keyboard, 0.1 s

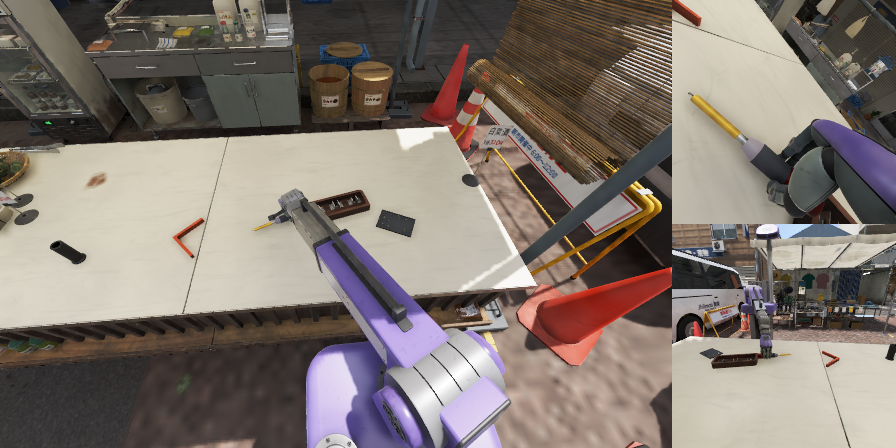R -192 853 662, 7 100 2, -47 1 88, 25, tips 16 26 122, 21 65 123, 4 67 123, -12 67 120, -28 63 108. Base. Head -5 54. Camera 1653, 0 81 59, 100 0 0

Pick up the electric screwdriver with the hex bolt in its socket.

> r10 x15 index 0 -1 0
